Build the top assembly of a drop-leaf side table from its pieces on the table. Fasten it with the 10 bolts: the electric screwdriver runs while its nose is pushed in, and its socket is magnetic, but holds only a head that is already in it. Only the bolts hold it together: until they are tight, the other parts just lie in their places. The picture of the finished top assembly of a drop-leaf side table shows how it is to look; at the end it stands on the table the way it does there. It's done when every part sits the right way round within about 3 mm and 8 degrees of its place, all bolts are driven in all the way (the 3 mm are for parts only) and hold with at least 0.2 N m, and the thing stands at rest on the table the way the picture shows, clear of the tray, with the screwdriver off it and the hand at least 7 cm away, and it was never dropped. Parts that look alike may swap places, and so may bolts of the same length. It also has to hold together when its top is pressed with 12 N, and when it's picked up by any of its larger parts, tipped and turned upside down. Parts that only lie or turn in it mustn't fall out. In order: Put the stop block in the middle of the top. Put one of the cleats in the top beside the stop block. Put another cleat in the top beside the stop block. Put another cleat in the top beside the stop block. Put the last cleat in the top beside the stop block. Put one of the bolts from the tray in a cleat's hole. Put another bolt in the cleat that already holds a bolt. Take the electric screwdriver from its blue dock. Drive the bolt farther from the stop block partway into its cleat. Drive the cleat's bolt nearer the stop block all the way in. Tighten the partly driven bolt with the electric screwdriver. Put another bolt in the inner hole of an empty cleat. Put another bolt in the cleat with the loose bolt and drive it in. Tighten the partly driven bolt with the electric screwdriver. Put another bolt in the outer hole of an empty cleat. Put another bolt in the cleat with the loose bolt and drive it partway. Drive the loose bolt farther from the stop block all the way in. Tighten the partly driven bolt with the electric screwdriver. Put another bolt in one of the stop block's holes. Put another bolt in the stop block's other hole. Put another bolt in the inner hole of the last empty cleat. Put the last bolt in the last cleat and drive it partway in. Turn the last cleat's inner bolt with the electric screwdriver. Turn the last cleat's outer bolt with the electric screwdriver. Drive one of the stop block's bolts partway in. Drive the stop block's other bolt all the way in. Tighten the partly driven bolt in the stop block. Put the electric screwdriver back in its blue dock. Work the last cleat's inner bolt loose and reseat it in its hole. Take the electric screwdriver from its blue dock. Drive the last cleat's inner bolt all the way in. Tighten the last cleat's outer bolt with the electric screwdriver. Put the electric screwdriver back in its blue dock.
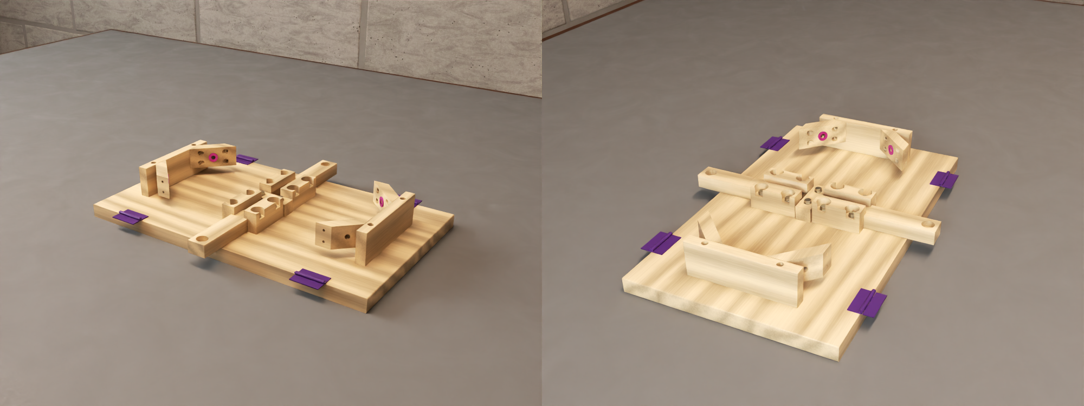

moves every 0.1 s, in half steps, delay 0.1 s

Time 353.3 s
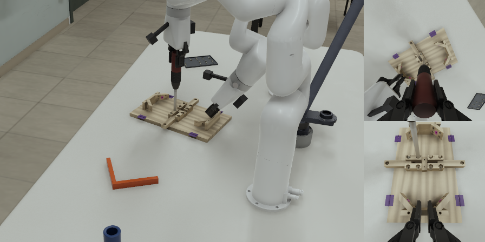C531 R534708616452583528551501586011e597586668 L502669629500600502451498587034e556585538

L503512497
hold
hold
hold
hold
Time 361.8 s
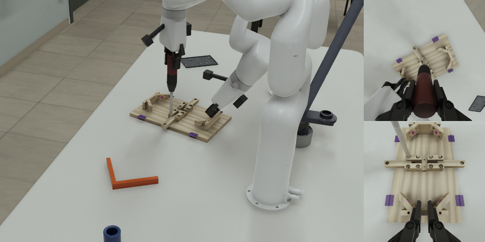C531 R534708616452583528551501586011e597586668 L499668624500600502451498587034e558585537

hold
hold
hold
hold
hold
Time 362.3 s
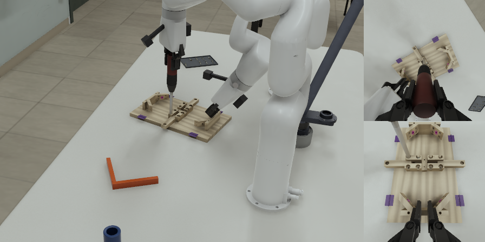C531 R534708616452583528551501586011e597586668 L499669624500600502451498587034e558585536

L503512497
hold
hold
L501512497
hold
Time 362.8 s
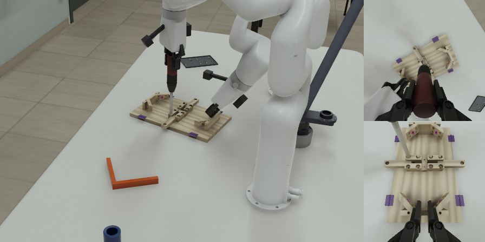C531 R534708616452583528551501586011e597586668 L499669624499600502451498587034e558585536

L501512497
hold
hold
hold
L501512497
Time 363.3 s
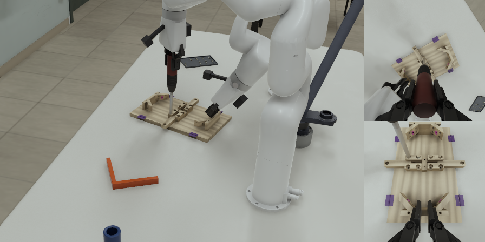C531 R534708616452583528551501586011e597586668 L499669624500600502451498587034e558585537

hold
L501512497
hold
hold
hold
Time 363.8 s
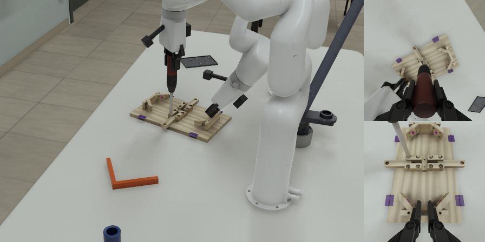C531 R534708616452583528551501586011e597586668 L499669624500600502450498587034e558585537

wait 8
L501506497
L501502497
L501498497
L501498497
L500498500
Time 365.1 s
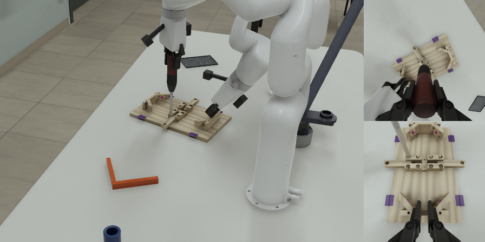C531 R534708616452583528551501586011e597586668 L499668624499600502451498587034e558585536

L498496501
L498494501
L500490500
L502486499
L501484502
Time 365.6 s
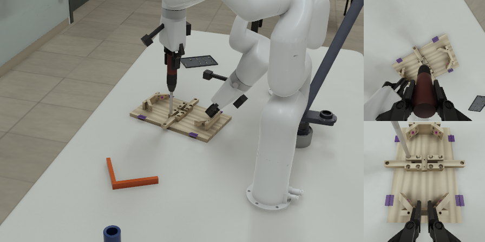C531 R534708616452583528551501586011e597586668 L499667624500600502451498587034e558585536

R501512504 L501488502
R501508504 L501488502
R501506502 L500478500
R501502502 L500474500
R500500500 L498478501
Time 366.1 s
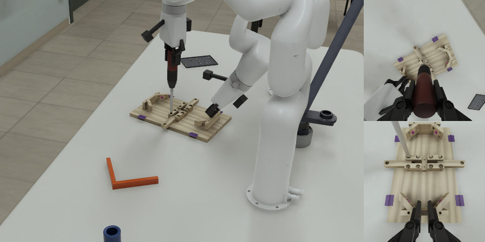C531 R534708616453584528551500586011e597586668 L499663624500600501451499587034e559585536

R500496500 L498484501
R500490500
R500488500
R502492499
hold
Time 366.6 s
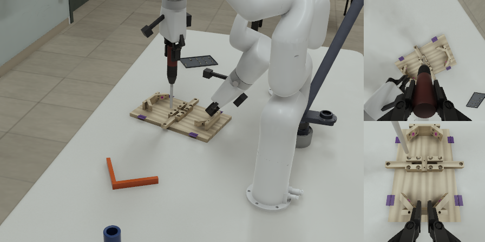C531 R534706617453584528551500586011e598585669 L499661624500600501451499587034e559585536

hold
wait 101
L502496499
R501498504500502500500 L502490499
R504496511 L500482500
R509492529499506496500 L499466498
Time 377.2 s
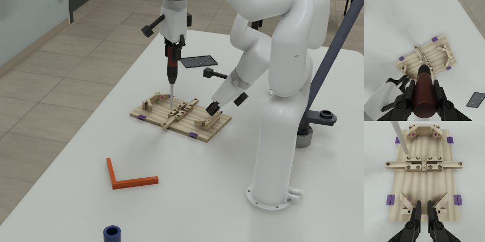C531 R534706617453584528552500586011e599585670 L499660624500600501451499587034e559584536

R515486548498512492500 L501454496
R522478571499516490500 L498454488
R530476589499518490500 L499466475
R529478604501522489500 L500472454
R526480609501524489500 L503468436
